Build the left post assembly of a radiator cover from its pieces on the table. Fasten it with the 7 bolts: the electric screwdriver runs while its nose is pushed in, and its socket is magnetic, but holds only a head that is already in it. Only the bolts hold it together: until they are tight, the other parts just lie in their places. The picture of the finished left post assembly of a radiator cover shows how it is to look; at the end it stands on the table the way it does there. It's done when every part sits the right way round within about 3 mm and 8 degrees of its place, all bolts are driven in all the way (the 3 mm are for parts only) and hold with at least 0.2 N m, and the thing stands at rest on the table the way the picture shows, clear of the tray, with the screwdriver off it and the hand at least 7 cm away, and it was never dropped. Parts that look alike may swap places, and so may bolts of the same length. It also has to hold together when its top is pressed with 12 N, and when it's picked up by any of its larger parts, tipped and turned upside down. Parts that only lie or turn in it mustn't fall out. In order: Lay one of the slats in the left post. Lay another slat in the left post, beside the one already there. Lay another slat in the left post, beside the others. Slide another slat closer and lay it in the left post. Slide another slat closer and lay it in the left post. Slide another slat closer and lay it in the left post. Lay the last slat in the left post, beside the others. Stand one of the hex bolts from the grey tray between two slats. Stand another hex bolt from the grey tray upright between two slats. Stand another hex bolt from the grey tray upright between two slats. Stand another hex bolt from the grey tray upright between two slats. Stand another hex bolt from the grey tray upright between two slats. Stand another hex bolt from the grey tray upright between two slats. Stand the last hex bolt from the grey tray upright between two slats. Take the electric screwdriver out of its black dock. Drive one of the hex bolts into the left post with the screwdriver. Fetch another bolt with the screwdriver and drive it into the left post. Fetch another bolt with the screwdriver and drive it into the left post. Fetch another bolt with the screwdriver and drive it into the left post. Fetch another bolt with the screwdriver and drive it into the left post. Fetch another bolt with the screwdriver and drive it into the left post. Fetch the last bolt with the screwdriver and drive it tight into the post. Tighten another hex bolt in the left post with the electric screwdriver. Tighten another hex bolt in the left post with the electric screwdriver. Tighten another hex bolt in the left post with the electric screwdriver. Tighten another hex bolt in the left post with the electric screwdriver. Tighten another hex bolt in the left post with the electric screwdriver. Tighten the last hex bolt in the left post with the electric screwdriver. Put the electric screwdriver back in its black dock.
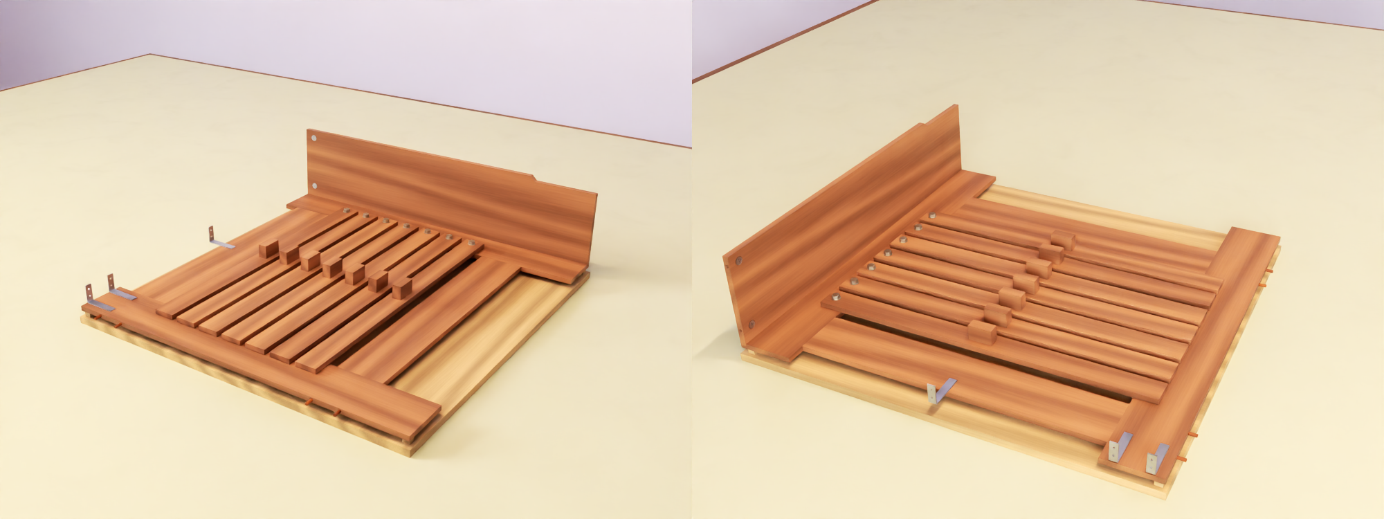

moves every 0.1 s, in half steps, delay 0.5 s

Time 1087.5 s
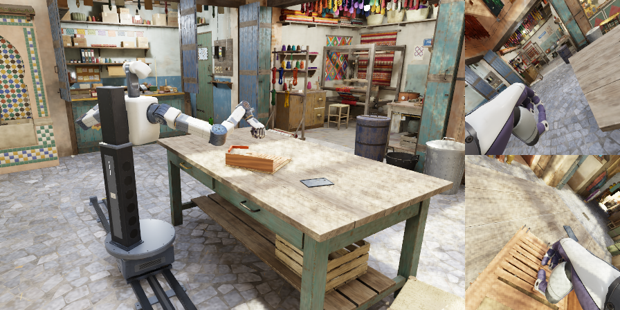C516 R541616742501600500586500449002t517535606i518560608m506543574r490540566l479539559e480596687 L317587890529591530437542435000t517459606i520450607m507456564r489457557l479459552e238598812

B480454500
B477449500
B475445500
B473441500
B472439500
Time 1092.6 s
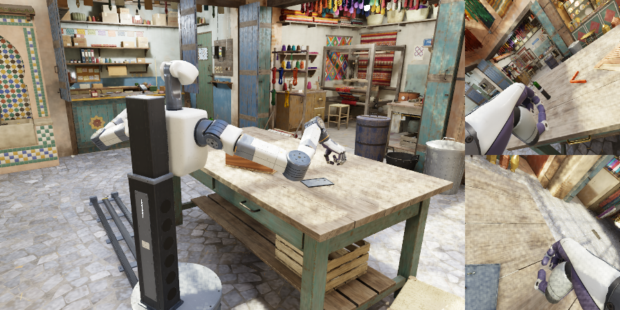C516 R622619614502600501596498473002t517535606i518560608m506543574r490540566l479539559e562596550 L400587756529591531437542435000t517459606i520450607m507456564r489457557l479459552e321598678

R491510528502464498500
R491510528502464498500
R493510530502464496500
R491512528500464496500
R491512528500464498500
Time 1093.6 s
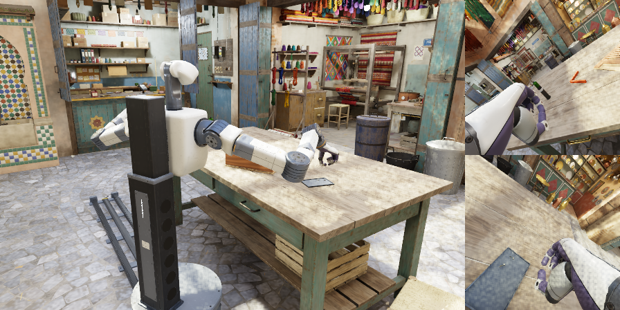C516 R617624629505600504593494537002t517535606i518559608m506543574r490540566l479539559e559595543 L400587756529591531437542435000t517459606i520450607m507456564r489457557l479459552e321598678

R491512528502464496500
R491514528500466496500
R491516528500466498500
R491520528502464498500
R493526524502468498500
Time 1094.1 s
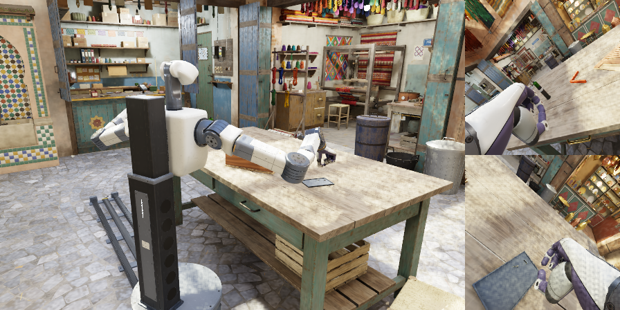C516 R615627636505600506576492565002t517535606i518559608m506543574r490540566l479539559e559596543 L400587756529591531437542435000t517459606i520450607m507456564r489457557l479459552e321598678

R493532518500476498500
R495534512500486500500
R500530504500494500500
R500522500
hold
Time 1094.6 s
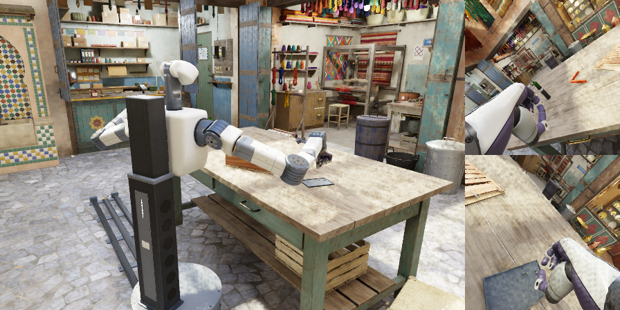C516 R612632644505599509552490585002t517535606i518559608m506543574r490540566l479539559e559600547 L400587756529591531437542435000t517459606i520450607m507456564r489457557l479459552e321598678

hold
hold
hold
hold
hold
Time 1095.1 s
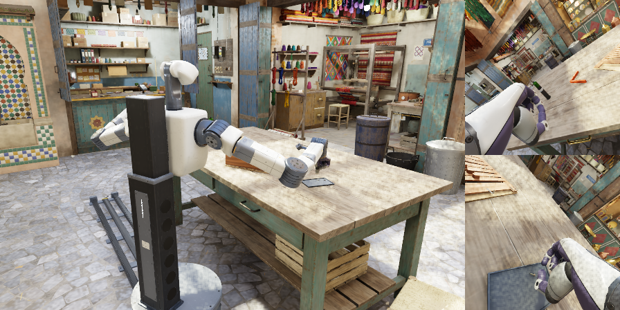C516 R612639645505599509544490589002t517535606i518559608m506543574r490540566l479539559e559603549 L400587756529591531437542435000t517459606i520450607m507456564r489457557l479459552e321598678

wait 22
R500508500502496500500
R502526500502490500500
R502536500502488498500
R502534502500488498500
R502528500500492500500
R500526500
R500522500
R500516500
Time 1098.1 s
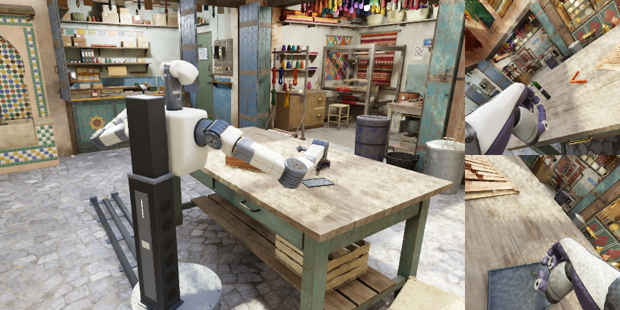C516 R612642645504599510540489591002t517535606i518559608m506543574r490540566l479539559e558604549 L400587756529591531437542435000t517459606i520450607m507456564r489457557l479459552e321598678

R500512500
R500510500
hold
hold
Rt500500501
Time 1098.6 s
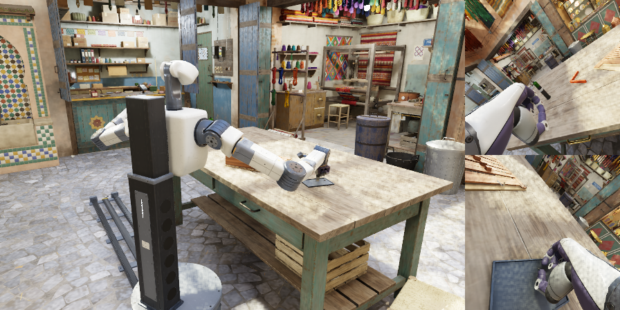C516 R612649646504599511536489593002t517535606i518559608m506543574r490540566l479539559e557607550 L400587756529591531437542435000t517459606i520450607m507456564r489457557l479459552e321598678

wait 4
Rt500504501i501495500
R500504500
Rt500503500i500495500
Rt500501500i500495499
Rt500502500
hold
Rt500499499i500499499m500501500
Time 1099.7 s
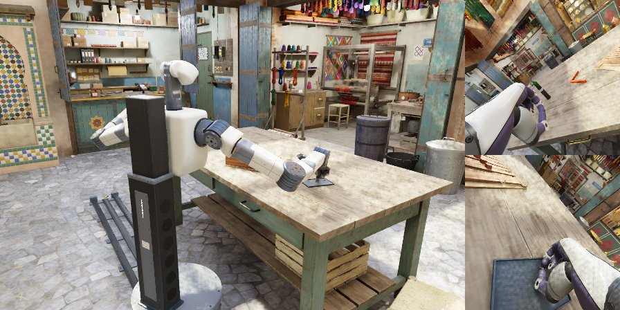C516 R612650646504599511536489593000t517536606i518558608m506543574r490540566l479539559e557608550 L400587756529591531437542435000t517459606i520450607m507456564r489457557l479459552e321598678

Rm500501498r500500498l500500499
Rl500500498
Rt500500501m500500498r500500498
R500500500i500499500r500501498l500500498
R502496500m500500499
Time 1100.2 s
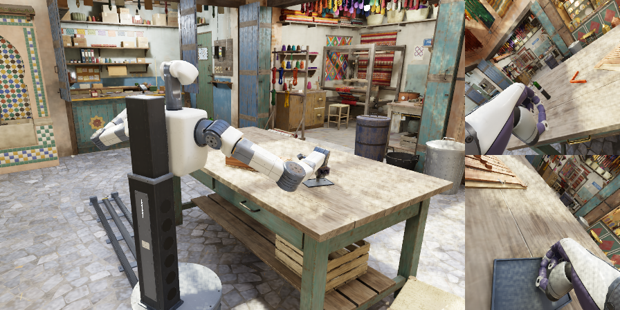C516 R612650646504599511536489593000t517540606i519553608m506543574r490540566l479539559e557608550 L400587756529591531437542435000t517459606i520450607m507456564r489457557l479459552e321598678

R502492500
R500488500t500501500m500500499
R500482500
R500476500
R500472502
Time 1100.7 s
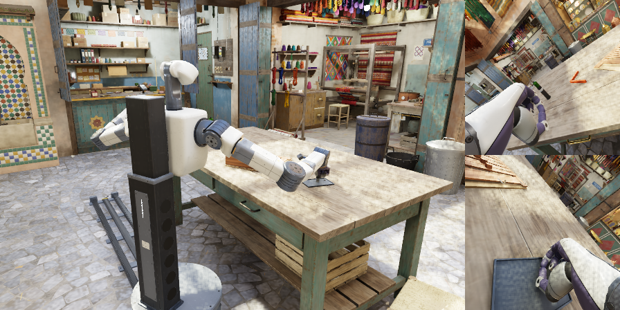C516 R612650646504599511536489593000t517539605i519553607m506543571r490540563l479539557e557608550 L400587756529591531437542435000t517459606i520450607m507456564r489457557l479459552e321598678

R500468500e506482494
R500468500
R500470500
R500480500
R500490500
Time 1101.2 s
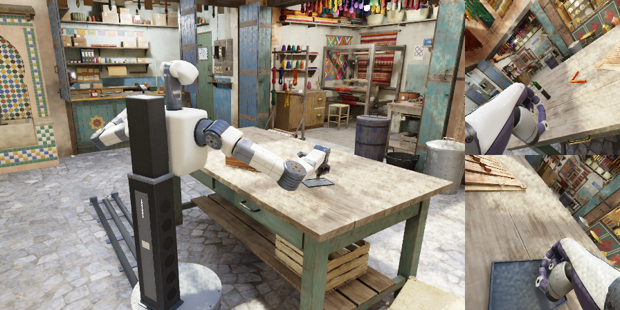C516 R612647645504599511536489593000t517539606i519552608m506544570r490541562l479540557e557607550 L400587756529591531437542435000t517459606i520450607m507456564r489457557l479459552e321598678

hold
hold
R500500500
hold
hold
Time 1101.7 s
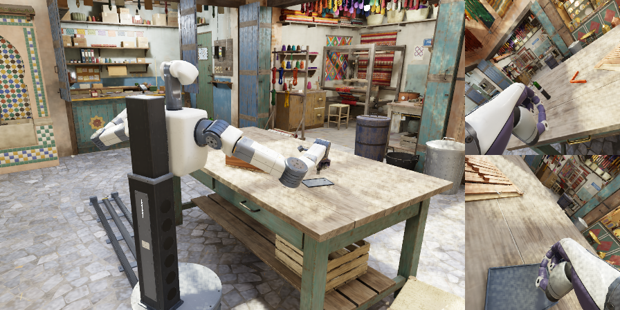C516 R612640646504599511536489593000t517539606i519552608m506544570r490541562l479540557e559603550 L400587756529591531437542435000t517459606i520450607m507456564r489457557l479459552e321598678

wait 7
R500498500
R500484500t501501499i500499500
R502464500
R502440500
R500428500
R500424500
R500434500
R500448500
